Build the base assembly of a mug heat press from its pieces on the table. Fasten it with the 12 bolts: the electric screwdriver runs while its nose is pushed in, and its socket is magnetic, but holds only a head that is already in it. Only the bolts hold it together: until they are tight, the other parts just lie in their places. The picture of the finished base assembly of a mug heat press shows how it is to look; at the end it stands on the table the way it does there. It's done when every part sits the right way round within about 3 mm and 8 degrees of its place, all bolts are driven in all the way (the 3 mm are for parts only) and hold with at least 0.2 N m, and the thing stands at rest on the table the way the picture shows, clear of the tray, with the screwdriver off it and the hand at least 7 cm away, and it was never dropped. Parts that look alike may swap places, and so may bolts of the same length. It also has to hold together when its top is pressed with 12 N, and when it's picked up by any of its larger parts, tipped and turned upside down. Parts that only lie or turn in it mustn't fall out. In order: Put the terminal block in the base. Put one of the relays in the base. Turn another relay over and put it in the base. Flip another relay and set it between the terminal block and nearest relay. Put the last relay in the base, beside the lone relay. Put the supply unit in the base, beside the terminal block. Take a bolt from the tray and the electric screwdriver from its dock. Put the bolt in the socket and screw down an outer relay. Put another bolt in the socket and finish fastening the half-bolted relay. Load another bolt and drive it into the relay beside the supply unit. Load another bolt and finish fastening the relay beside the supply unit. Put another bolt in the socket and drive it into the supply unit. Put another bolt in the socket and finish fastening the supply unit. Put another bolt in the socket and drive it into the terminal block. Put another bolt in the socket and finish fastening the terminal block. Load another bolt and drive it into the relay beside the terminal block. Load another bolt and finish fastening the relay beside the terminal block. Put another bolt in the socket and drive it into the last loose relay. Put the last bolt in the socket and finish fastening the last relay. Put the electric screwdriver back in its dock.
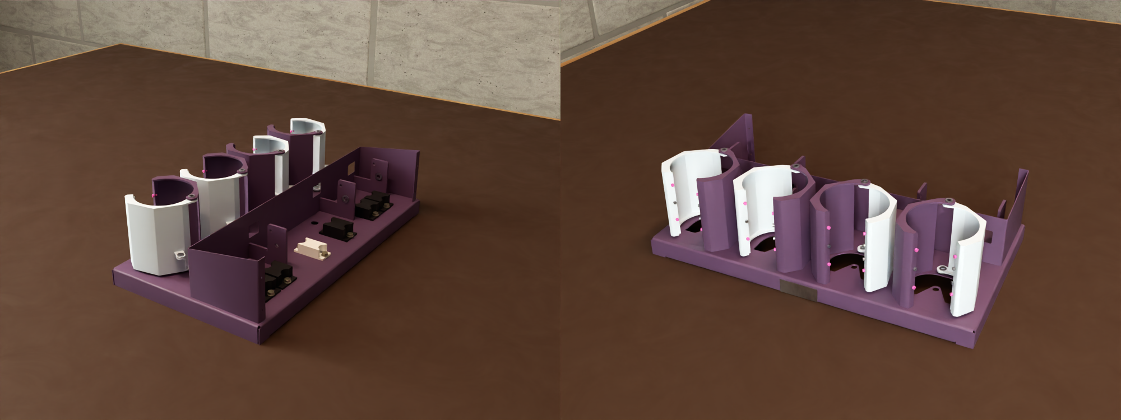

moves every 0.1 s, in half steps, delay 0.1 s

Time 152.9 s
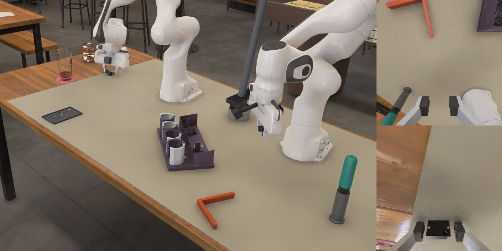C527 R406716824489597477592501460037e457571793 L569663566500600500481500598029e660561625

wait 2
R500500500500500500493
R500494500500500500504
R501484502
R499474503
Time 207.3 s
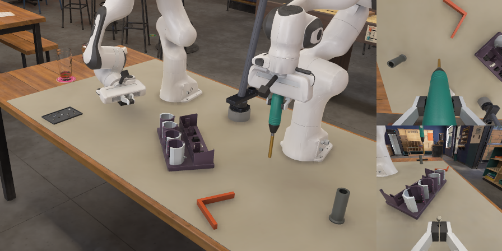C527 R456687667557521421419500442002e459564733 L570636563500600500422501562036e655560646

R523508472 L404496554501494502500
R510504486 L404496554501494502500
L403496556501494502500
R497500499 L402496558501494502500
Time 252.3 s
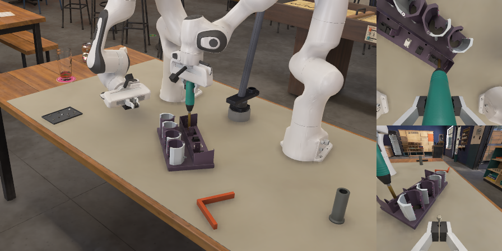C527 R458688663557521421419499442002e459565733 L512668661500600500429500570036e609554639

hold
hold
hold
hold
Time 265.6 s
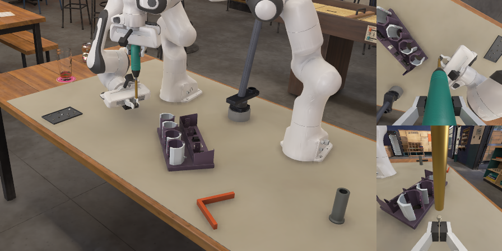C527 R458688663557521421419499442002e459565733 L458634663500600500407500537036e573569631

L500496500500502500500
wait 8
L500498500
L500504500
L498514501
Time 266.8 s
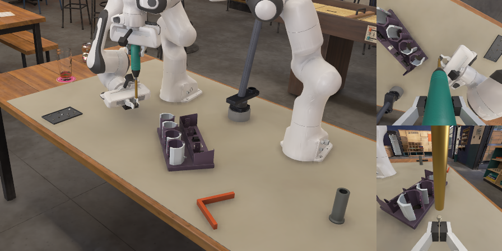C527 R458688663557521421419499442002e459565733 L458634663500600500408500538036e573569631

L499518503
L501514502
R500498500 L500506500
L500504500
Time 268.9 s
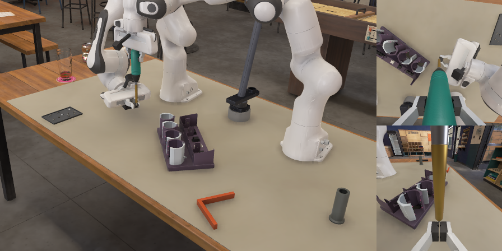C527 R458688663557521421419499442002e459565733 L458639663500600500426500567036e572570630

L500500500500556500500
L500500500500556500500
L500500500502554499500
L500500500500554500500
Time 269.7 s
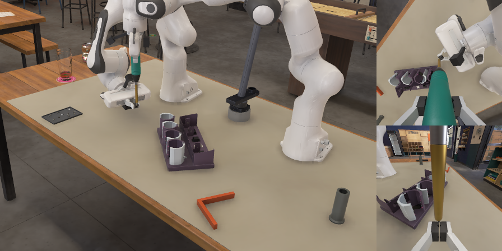C527 R458688663557522421419500442002e459565733 L458639664500600500504500600036e571571627

hold
hold
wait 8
L498500501
L498498501
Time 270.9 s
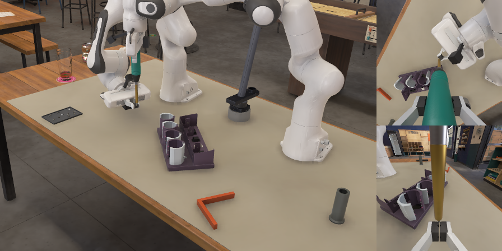C527 R458688663557522421419500442002e459565733 L458639664500600500507500600036e571571627

L497498499501482502500
L497498499501458502500
L498500501501446502500
L500500500500444500500
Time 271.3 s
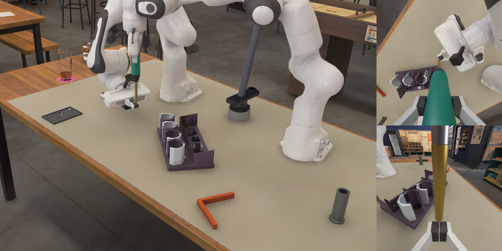C527 R458688663557521421419499442002e459565733 L457639664500600500493500600036e571571628

L500500500500446500500
L500500500500446500500
L502502499500446500500
L502502499500444500500
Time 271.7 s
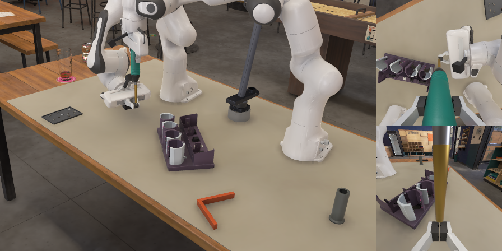C527 R458688663557522421419500442002e459565733 L457639664500600500448500585036e572570630

L500502500500444500500
L500500500500446500500
L500500500500446500500
L500502500500446500500
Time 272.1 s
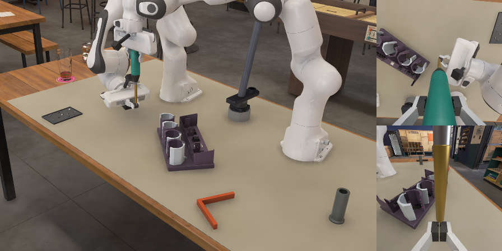C527 R458688663557522421419499442002e459565733 L457639663500600500418500557036e573570631

L500502500500464500500
L502502499
L502502499502498499500
hold
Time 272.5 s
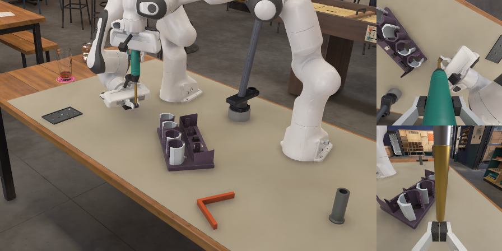C527 R458688663557522421419499442001e459565733 L458639663499600500407499538036e573570632

hold
hold
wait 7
L501500502499504498500
L501500502499522498500
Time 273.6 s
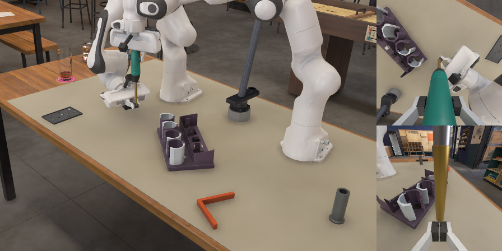C527 R458688663557522421419499442002e459565733 L458639663500600500407499538036e573570632

L501500502500542500500e495504489
L500500500502554499500
L499500498502556499500
L499500498502554499500
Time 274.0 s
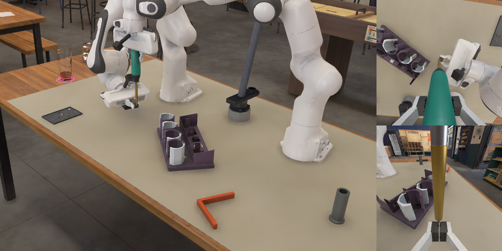C527 R458688663557522421419499442002e459565733 L458639663500600500424500565036e572570630

L500500500501554502500
L500500500501554502500
L499500503500554500500
L500500500500554500500
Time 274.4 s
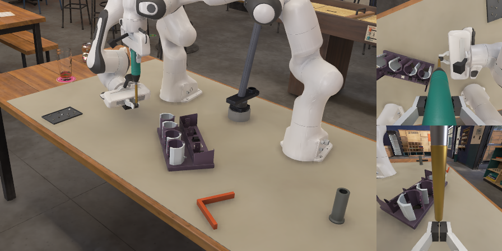C527 R458688663557521421419500442002e459565733 L458639664500600500457500590036e572570629

L500500500500556500500
L500500500500556500500
L498500501500552500500
L499502498503534501500
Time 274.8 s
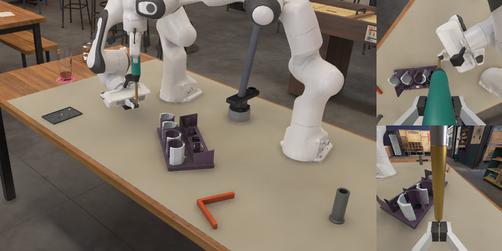C527 R458688663557522421419499442002e459565733 L458639664500600499498501600036e571571627

hold
hold
hold
L500502500500500500500
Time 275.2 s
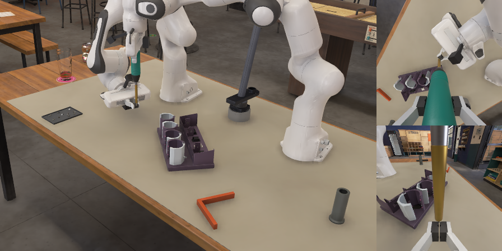C527 R458688663557522421419500442002e459565733 L458639664500600500508500600036e571571627

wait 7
L500498500
L500492500
L498488501500492500500
L498486501500480500500
L500488500500462500500
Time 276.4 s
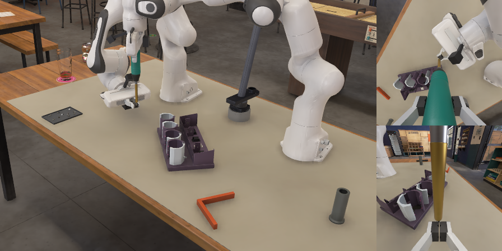C527 R458688663557521421419499442002e459565733 L458638664500600500503500600036e571571627

L500488500500446500500
L500490500500434500500
L500490500498430501500
L500492500500430500500
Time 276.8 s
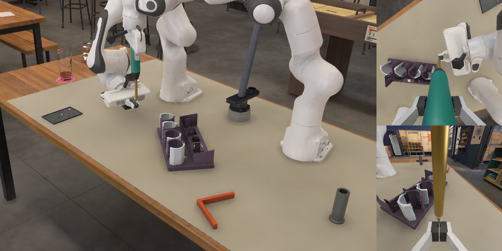C527 R458688663557521421419499442002e459565733 L458636663500600500462500592036e572570628

R500502500 L501492502500428500500
L500492500500430500500
L500490500500436500500
L502490499500446500500
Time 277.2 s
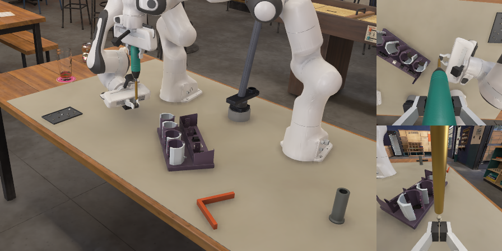C527 R458688663557521421419499442002e458565733 L458635663500600500420500560036e573570631

L502492499500462500500
L501494502500480500500
L500496500500492500500
hold
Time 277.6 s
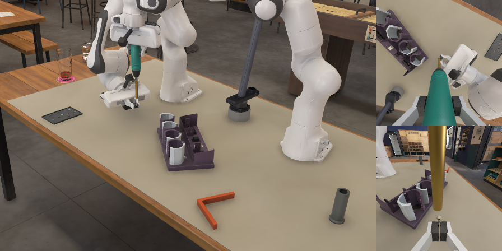C527 R458688663557521421419499442002e458565733 L458634663500600500408500539036e573569632

hold
hold
L500498500500498500500
hold
hold
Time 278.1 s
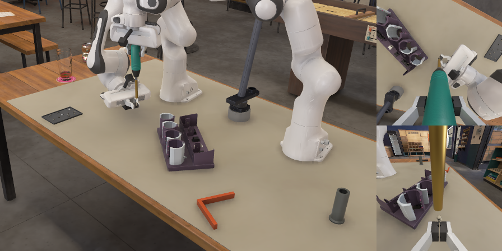C527 R458688663557521421419499442002e458565733 L458634663500600500407500538036e573569632

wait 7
L499502498
L499510498
L501516497
L499516498
L499510498
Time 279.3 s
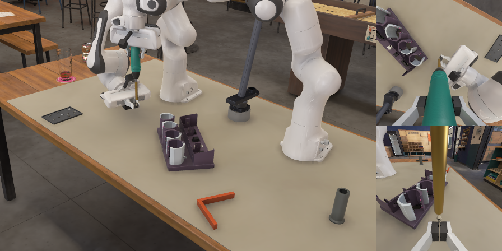C527 R458688663557521421419499442002e458565733 L458636663500600500408500538036e573569631

R500498500 L500506500
L500504500
L500504500
L500504500
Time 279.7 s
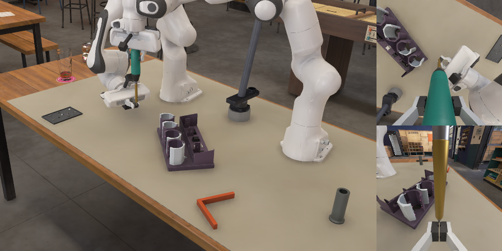C527 R458688663557521421419499442002e459565733 L458638663500600500407500538036e573570631

hold
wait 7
L500498500500502500500
L501500502500520500500
L501502502500542500500
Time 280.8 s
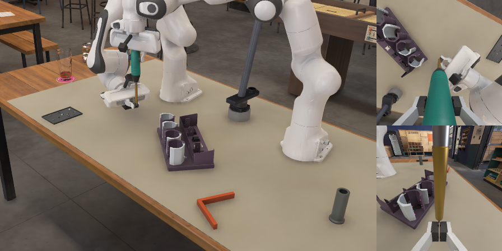C527 R458688663557521421419499442002e459565733 L458639663500600500408500539036e573570631

L500502500500554500500
L500500500500556500500
L500498500500556500500
L500498500500554500500
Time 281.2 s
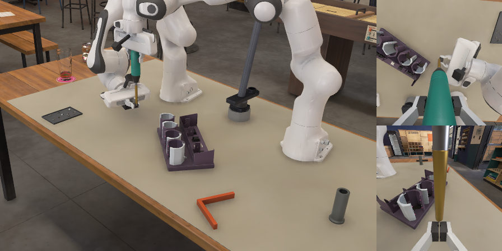C527 R458688663557521421419500442001e459565733 L458640663500600500431500573036e572570630

L499498498500554500500e496504486
L498498501500554500500
L500498500500554500500
L500500500500556500500
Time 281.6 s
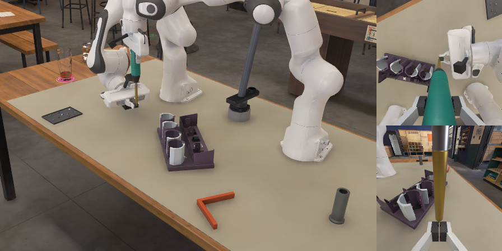C527 R458688663557521421419499442001e459565733 L458640663500600500462500592036e572571628

L500498500501556502500
L500500500500552500500
L500500500500534500500
hold
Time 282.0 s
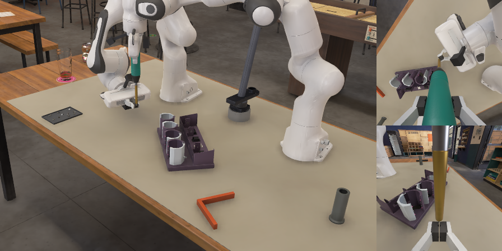C527 R458688663557521421419500442001e459565733 L458640663500600500502500600036e571571627

hold
hold
L500500500
hold
hold
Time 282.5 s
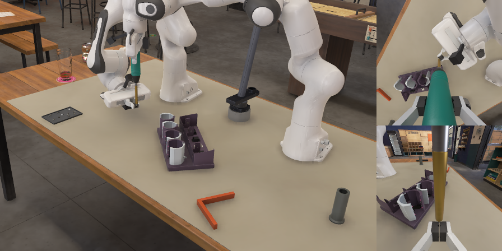C527 R458688663557522421419500442001e459565733 L458640663500600500507500600036e571571626

hold
hold
hold
hold
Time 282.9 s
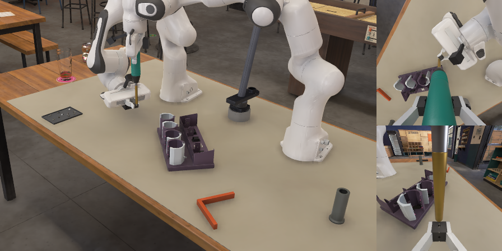C527 R458688663557522421419500442001e459565733 L458640663500600500507500600036e571571626

hold
hold
hold
hold
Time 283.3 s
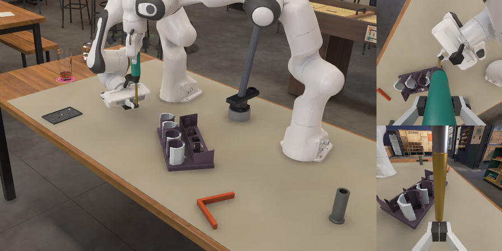C527 R458688663557521421419500442002e459565733 L458640663500600500507500600036e571571626

hold
R500500500500500500514
R500500500500500500507
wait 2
R498500504
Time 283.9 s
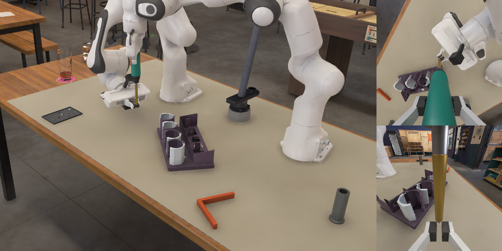C527 R458688663557521421419500442007e459565733 L458640663500600500507500600036e571571626

R491498512503500501500
R480494524506500506500
R461490540511500510500
R442494550516498514500 L504496500
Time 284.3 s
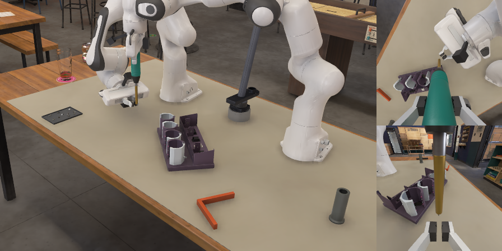C527 R455687667556525421419499442007e460564734 L458640663500600500507500600036e571571626

R422504546522498520500 L514496500500496500500
R411514534527498525500 L533494501500490500500
R403520525532498529500 L559492501500478500500
R402522521536496532500 L581490502500464500500
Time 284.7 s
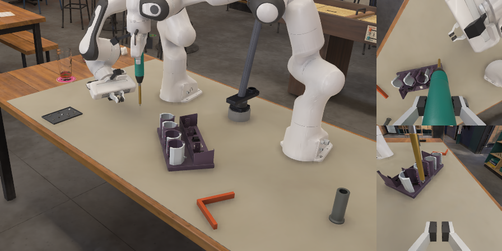C527 R438689676552546428420497440007e463561739 L463640663500600500502500600036e574569627

R401524519537496533500 L595488498500450500500
R401526519538496535500 L601488496500442500500
R400528522541496536500 L604488497499438498500
R399526520541496536500 L605492499499438498500
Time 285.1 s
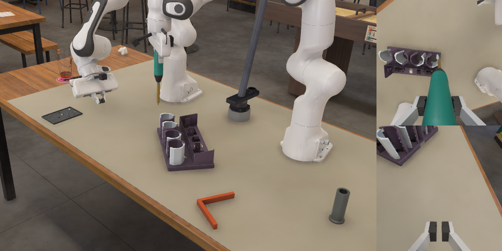C527 R415694681538577449423495436007e462562737 L486638663499600501459499591036e599556635

R399526520540496534500 L601500496499442498500
R399526520540494534500 L597512497499452498500
R400528522539494532500 L589534499501470497500
R402532521536494532500 L579554498499486498500
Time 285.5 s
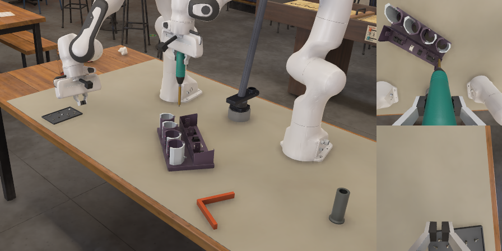C527 R396699685522593471427496432007e458565733 L504640662499600500431499572036e616553642

R405536521534496528500 L565572495
R409538521529496524500 L549576496
R417542518522496520500e471550450 L531572497
R431540514516498514500 L517558501
